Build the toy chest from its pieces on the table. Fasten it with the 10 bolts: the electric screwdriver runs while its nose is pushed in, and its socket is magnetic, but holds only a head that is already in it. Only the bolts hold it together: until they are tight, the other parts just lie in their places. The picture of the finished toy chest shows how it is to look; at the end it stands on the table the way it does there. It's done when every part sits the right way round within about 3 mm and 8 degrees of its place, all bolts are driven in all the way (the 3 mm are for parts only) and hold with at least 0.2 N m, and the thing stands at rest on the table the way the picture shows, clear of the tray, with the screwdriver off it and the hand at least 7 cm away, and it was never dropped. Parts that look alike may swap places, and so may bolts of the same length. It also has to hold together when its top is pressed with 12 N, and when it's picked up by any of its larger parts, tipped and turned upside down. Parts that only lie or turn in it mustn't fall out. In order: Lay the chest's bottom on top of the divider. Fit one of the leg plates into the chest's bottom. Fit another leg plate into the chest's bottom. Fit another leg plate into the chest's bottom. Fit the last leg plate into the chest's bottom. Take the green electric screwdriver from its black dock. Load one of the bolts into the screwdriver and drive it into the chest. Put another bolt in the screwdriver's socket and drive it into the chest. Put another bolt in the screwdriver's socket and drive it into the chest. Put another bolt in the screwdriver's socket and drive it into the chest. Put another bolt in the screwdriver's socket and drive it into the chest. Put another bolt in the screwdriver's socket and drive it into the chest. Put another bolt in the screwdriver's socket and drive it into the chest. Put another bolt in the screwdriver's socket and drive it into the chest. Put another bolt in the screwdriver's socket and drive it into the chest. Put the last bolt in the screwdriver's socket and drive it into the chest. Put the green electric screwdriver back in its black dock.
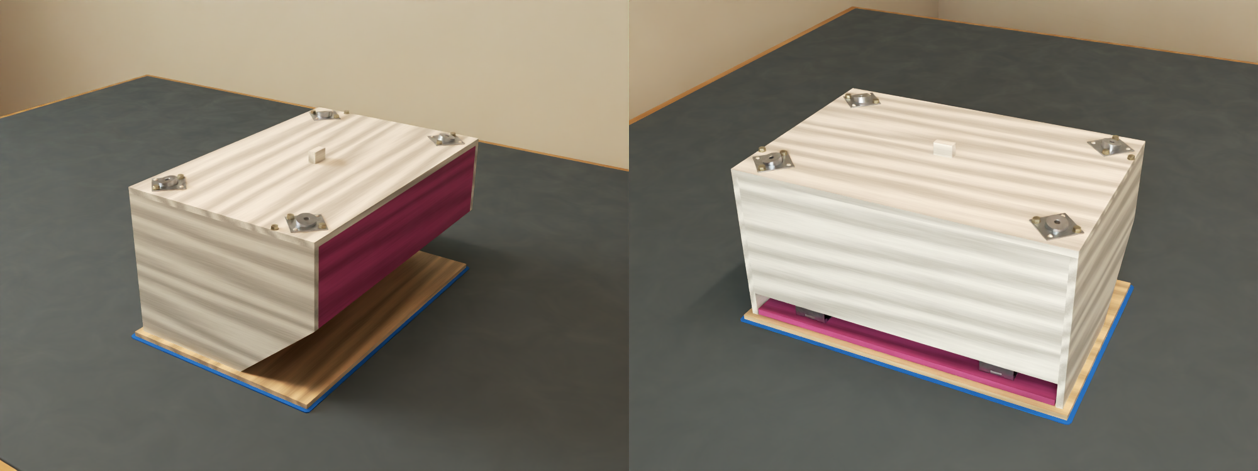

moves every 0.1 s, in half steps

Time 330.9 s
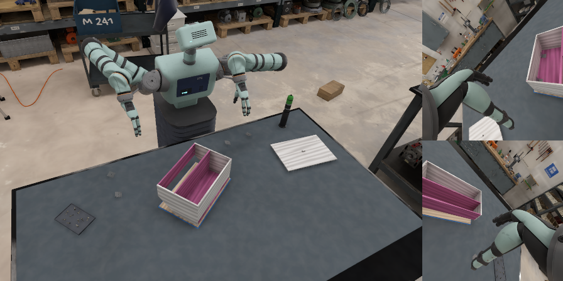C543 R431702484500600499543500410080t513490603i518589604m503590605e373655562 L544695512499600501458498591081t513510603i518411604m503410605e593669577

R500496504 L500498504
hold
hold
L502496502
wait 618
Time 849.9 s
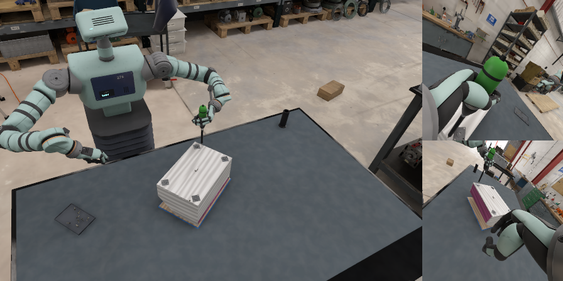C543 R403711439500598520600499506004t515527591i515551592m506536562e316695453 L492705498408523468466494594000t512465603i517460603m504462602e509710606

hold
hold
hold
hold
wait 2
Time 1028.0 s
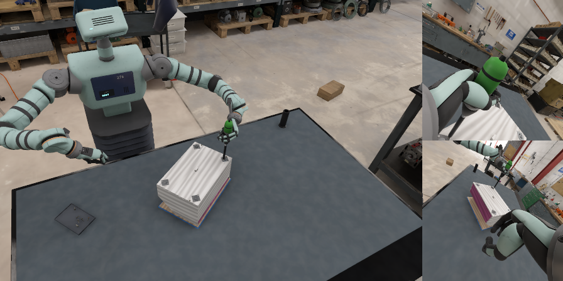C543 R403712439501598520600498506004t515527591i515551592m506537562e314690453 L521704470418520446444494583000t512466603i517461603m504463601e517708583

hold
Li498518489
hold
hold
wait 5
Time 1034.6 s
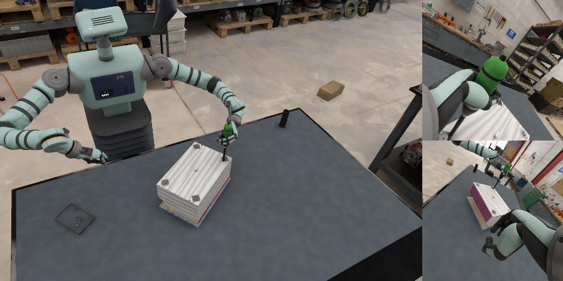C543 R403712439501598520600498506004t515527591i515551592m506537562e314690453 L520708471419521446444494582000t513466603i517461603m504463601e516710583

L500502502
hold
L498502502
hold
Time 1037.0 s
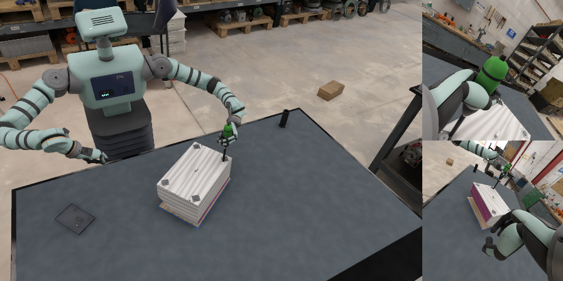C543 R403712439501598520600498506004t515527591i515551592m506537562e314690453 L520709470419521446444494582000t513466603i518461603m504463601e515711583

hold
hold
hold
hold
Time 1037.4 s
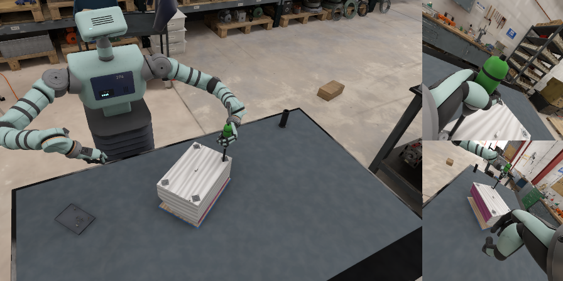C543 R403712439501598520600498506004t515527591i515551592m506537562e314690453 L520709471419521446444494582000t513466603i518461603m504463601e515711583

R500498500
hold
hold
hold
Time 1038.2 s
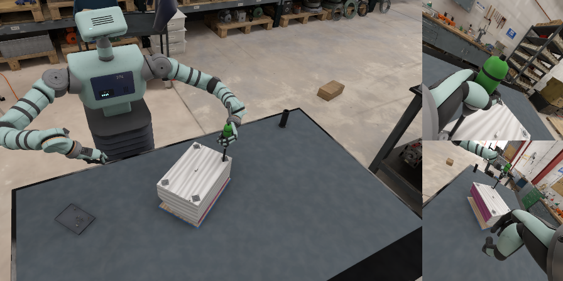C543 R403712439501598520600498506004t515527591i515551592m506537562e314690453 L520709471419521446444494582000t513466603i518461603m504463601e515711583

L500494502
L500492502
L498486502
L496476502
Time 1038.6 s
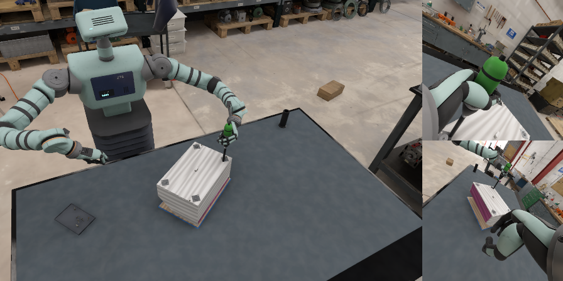C543 R403712439501598520600498506004t515527591i515551592m506537562e314690453 L521708470418521446444494582000t513465603i518461603m504463601e516710583

L496464502
L496452502
L496444502
L496454502
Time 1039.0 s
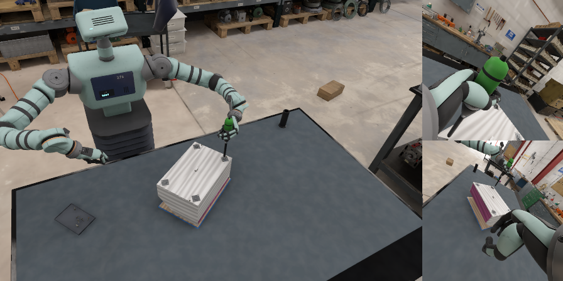C543 R403712439501598520600498506004t515527591i515551592m506537562e314690453 L520699470418520446444494582000t513465603i518461603m504463601e518705583

L498468502i498518490
hold
L498492502
Lt507480491i498519489
hold
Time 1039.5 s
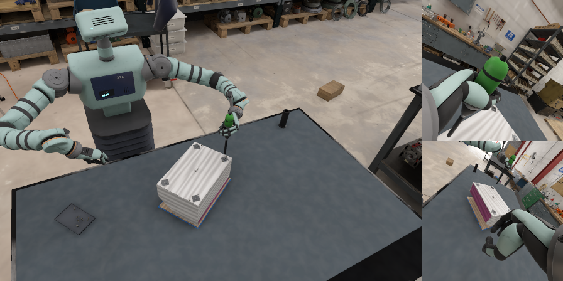C543 R403712439501598520600498506004t515527591i515551592m506537562e314690453 L520695470418520446444494582000t513465602i518460604m504463601e518703583

hold
hold
hold
hold
hold
hold
Lt506481491
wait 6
Li498520488
hold
hold
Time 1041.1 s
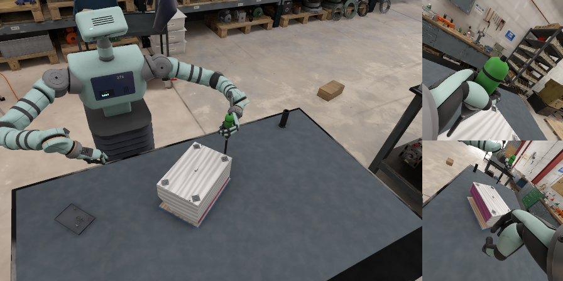C543 R403712439501598520600498506004t515527591i515551592m506537562e314690453 L520695470418520446444494582000t512465602i517460604m504463601e518703583

Lt507481492
hold
hold
hold
Lt507480491i498519489
hold
hold
hold
hold
hold
hold
hold
hold
hold
hold
hold
hold
hold
hold
hold
hold
hold
hold
hold
hold
Li498520488
hold
hold
hold
hold
hold
hold
hold
hold
hold
hold
hold
Lt507481492
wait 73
R496502502 L498494502
R498512502 L498492502
R498520502e498512492 Le510502498
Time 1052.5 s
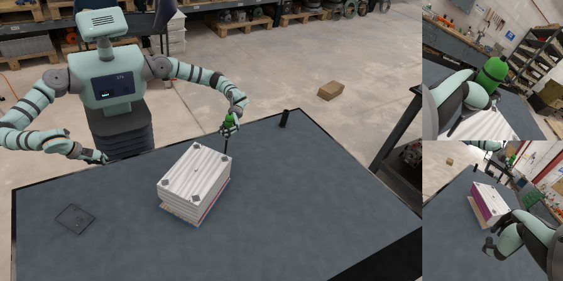C543 R403713439501598520600498506004t515527591i515551592m506537562e314691453 L521695470418520446444494582000t512465603i517460604m504463601e518703583

R496524502502500500500 L496496502
R498524500e498520488 Le512512498
R498516500 L498492500
R496510504 L496498502
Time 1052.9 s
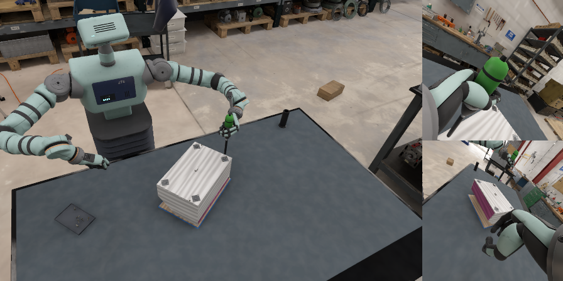C543 R403719439500598521600499506004t515527591i515551592m506537562e313695452 L521696470418520446444494582000t512465603i517460604m504463601e520705583

R496494504498500498500
hold
hold
Lt506481492
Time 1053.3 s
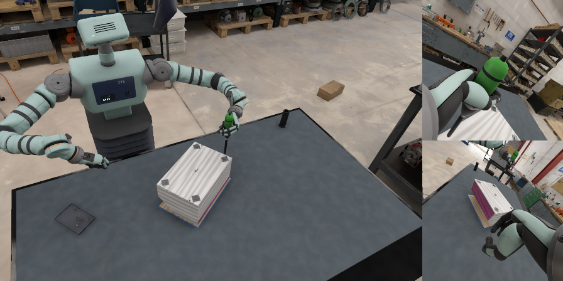C543 R403719439501598520600498506004t515527591i515551592m506537562e312694452 L520695471418520446444494582000t512465603i517460604m504463601e520704583

hold
hold
hold
hold
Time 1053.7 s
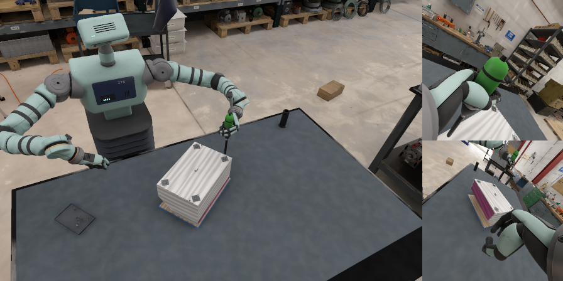C543 R403719439501598520600498506004t515527591i515551592m506537562e312694452 L521696470418520446444494582000t512465603i517460604m504463601e520704583

hold
hold
hold
hold
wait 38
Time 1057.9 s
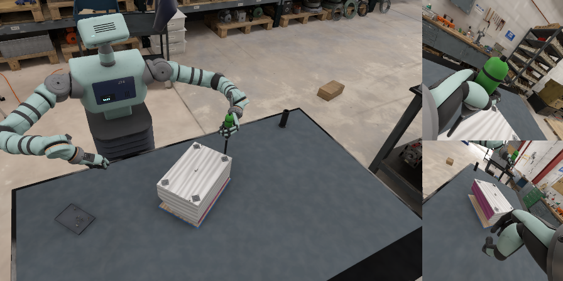C543 R403719439501598520600498506004t515527591i515551592m506537562e312694452 L520696470418520446444494582000t512465603i517460604m504463601e520704583

R494502498500498500500
R492508494500494500500t500501500
R484522488500488502500
R476536483500480504500
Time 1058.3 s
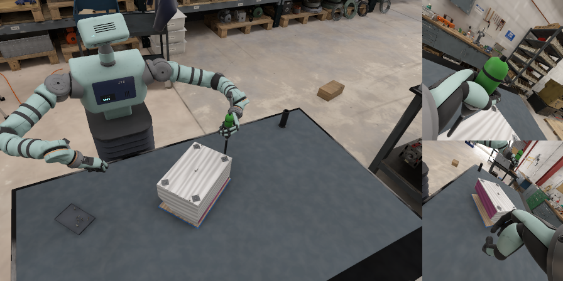C543 R401723437498598520599499513004t515528591i515551592m506537562e313696452 L521696470418520446444494582000t512465603i517460604m504463601e520704583

R467550475498472504500
R459560465498468504500i500499500
R455568461498464504500t500501499i500498499
R453572459498460506500t500504498i500496498m500500499
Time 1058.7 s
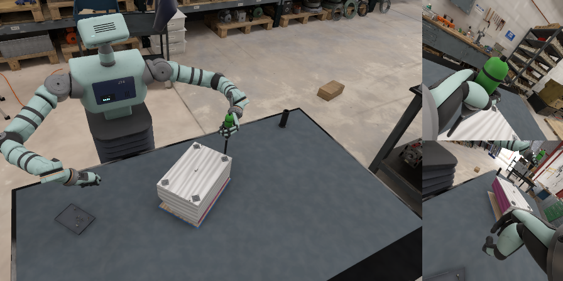C543 R392738429491598518592502538003t515528590i515550591m506537562e316701452 L520696470418520446444494582000t512465603i517460604m504463601e520704583

R455574461496460506500t500506497i501494497m500500497
R457576467496464506500
R459580471496468504500t500499501i500502501m499500502
R463584473496472504500m499500502
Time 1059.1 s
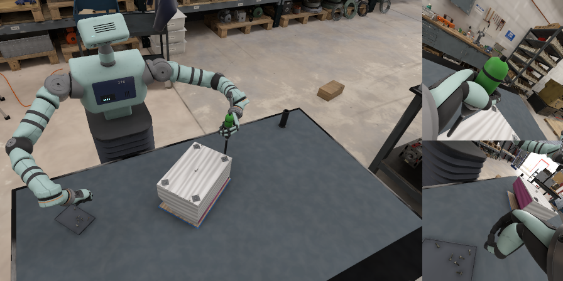C543 R382756421483598514579505561000t515532589i516547590m505537561e323707452 L521696470418520446444494582000t512465603i517460604m504463601e520704583

R467586475496478504500i499504502
R474586479496482504500m500500501
R478576484496486502500
R482560488496488502500
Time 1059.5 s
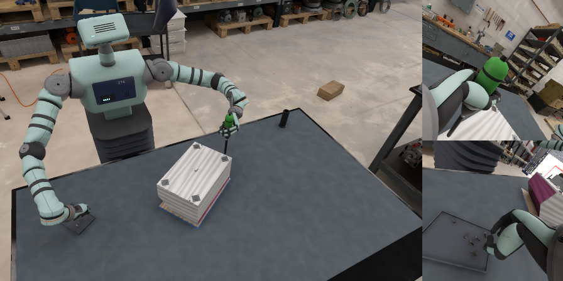C543 R377774417480597511570506571001t515530590i515550591m505537562e332715453 L521696470418520446444494582000t512465603i517460604m504463601e520704583

R486542492496492502500
R492526494496496502500
R496512498
R496502500498498500500
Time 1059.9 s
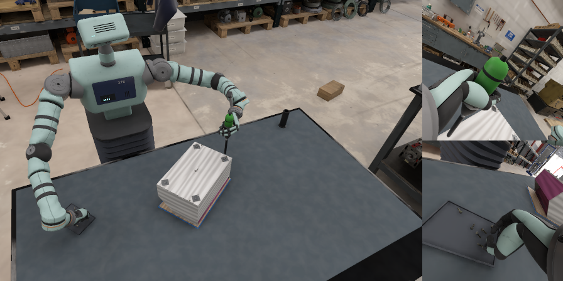C543 R375780416479597509568508573001t515530590i515550591m505537562e338717453 L521696470418520446444494582000t512465603i517460604m504463601e520704583

hold
hold
hold
hold
hold
hold
hold
hold
hold
hold
hold
hold
Li498520487
hold
Lt507481492i498520488
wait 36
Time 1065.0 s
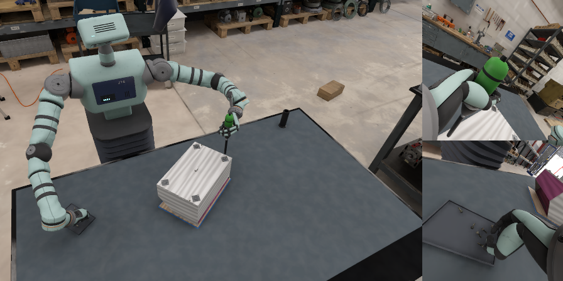C543 R375780415479597508568508573001t515530590i515550591m505537562e338717453 L521696470418520446444494582000t512466603i517461603m504463601e520704583

Re510510504
Re514518510
Re516520510
Re518518510
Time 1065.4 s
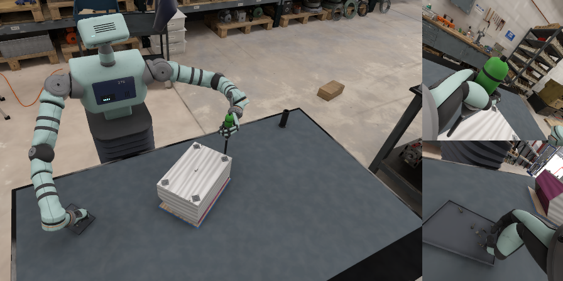C543 R375780415479597509568508573001t515530590i515550591m505537562e339720455 L521696470418520446444494582000t512466603i517461603m504463601e520704583

Re518516510
hold
hold
hold
hold
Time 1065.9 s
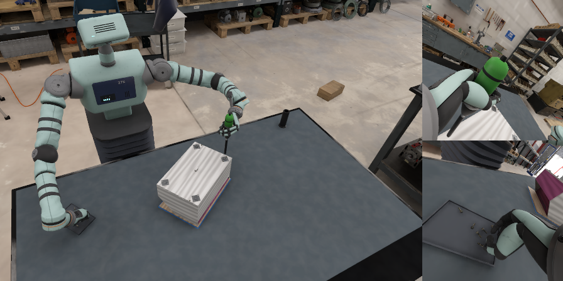C543 R375780415479597508568508573001t515530590i515550591m505537562e341722456 L521696470418520446444494582000t512466603i517461603m504463601e520704583

hold
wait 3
R498494502500504500500
R496488504500508500500
R492486504500516498500
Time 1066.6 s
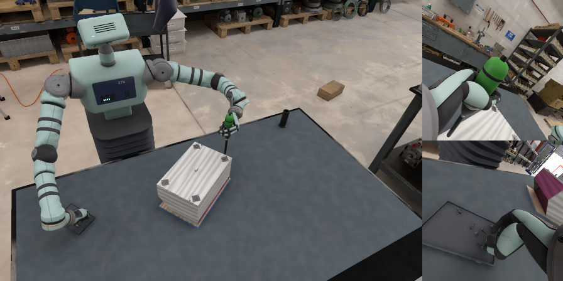C543 R376779415479597509569508572001t515530590i515550591m505537562e339723456 L521696470418520446444494582000t512466603i517461603m504463601e520704583

R488486504500530498500
R484486506502546498500 L496494502
R480490506502558496500
R478494508502566494500
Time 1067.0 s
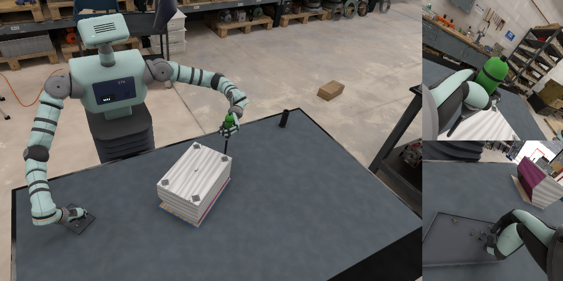C543 R374777416483598514586508550001t515530590i515550591m505537562e327727460 L521696470418520446444494583000t512466603i517461603m504463601e520704583

R476496511502570494500
R476498511502572494500e433536553
R476500511500572494500
R476504511500570496500
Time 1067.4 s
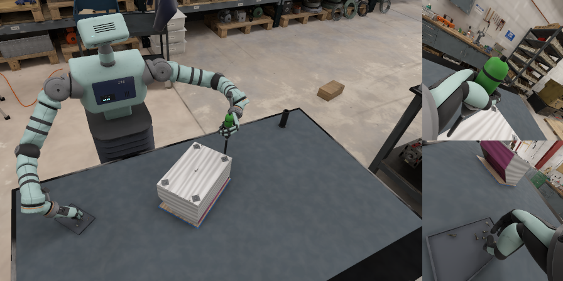C543 R369777418498598520600504492001t515530590i515550591m505537562e311734472 L520695470418520446444494583000t512466603i517461603m504463601e520704583

R478506512500568494500
R482508510498560494500
R484508510498548496500
R488506508498534498500
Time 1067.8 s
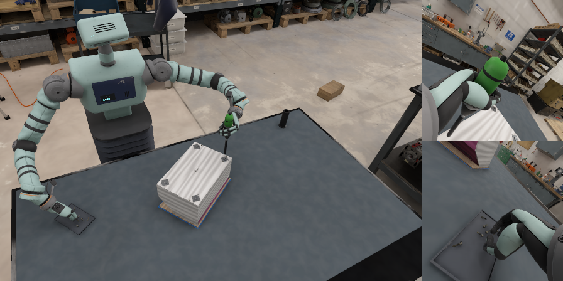C543 R366778419509598518588501452001t515530590i515550591m505537562e302739484 L520695470418520446444494583000t512466603i517461603m504463601e520705583

R490504504498522498500
R494502504500510500500
R498498502500502500500
hold
hold
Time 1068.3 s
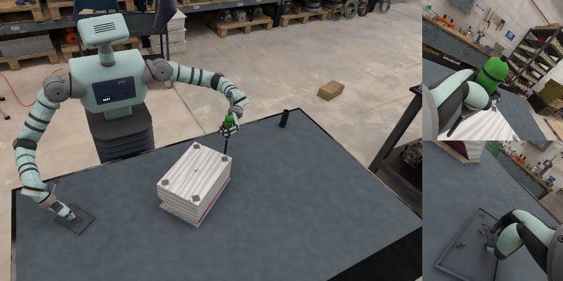C543 R365779420512598516580500441001t515530590i515550591m505537562e300740487 L520696470418520446444494582000t512466603i517461603m504463601e520705583

hold
hold
hold
hold
hold
hold
hold
hold
hold
hold
hold
hold
hold
hold
hold
hold
hold
hold
Li498519488
hold
Lt507480491
hold
hold
hold
Li498519489
hold
hold
Lt507481492i498520488
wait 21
R498496502
R498492502500496500500
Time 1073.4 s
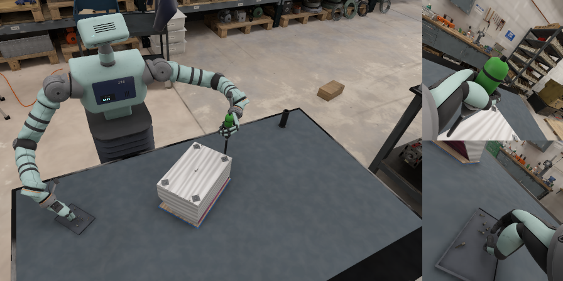C543 R365779420512598516581500441001t515530590i515550591m505537562e300740487 L520696470418520446444494582000t512465603i517460604m504463601e520704583

R500488500500488500500
R504488498500478502500
R510488496502464502500
R512490496502450502500e535484453
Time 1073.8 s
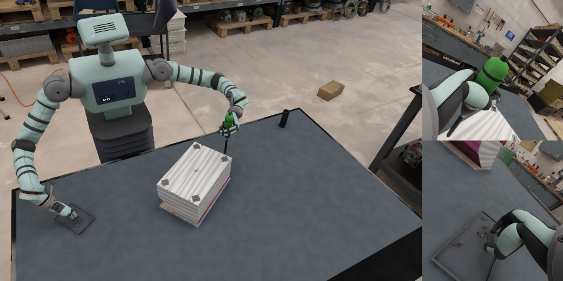C543 R366777419507598519592501460001t515530590i515550591m505537562e302737482 L520695470418520446444494582000t512465603i517460604m504463601e520704583

R516492494500442504500
R518494494500436504500
R518494494500432504500
R518496494500430504500
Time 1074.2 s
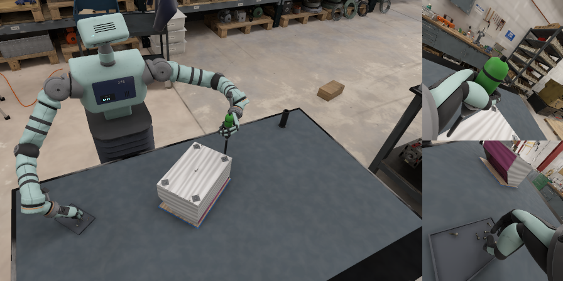C543 R370777418496598520600504502001t515530590i515550591m505537562e313732470 L520696470418520446444494582000t512465603i517460604m504463601e520704583

R520500496500430506500
R520502496498434506500
R518504496498440504500
R514504496498450504500
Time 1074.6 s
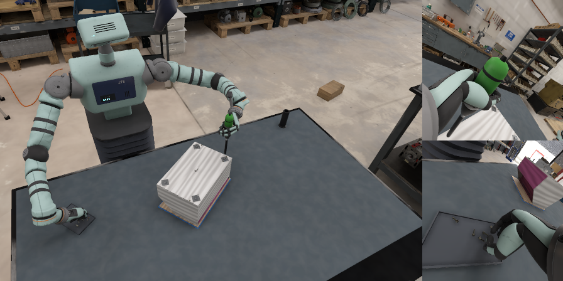C543 R374778417483598514583507555001t515530590i515550591m505537562e329726460 L521696470418520446444494582000t512465603i517460604m504463601e520704583

R512504498498462502500
R506504500498474502500
R502502502498486502500
R500500502500494500500
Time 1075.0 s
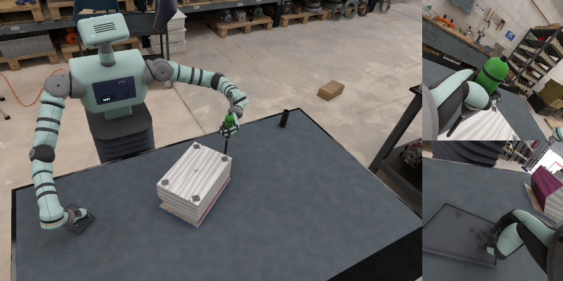C543 R375780416480597510573508568001t515530590i515550591m505537562e337723457 L521696470418520446444494582000t512465603i517460604m504463601e520704583

hold
hold
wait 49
Li498521487
R496492502500504500500
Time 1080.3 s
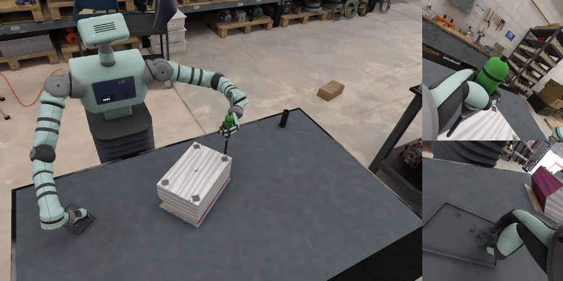C543 R375780416480597510573508568001t515530590i515550591m505537562e338723457 L521696470418520446444494582000t512465603i517461604m504463601e520704583

R494488502500510500500
R492486504500520498500 Lt507481492
R488486506500532498500
R482486506502548498500
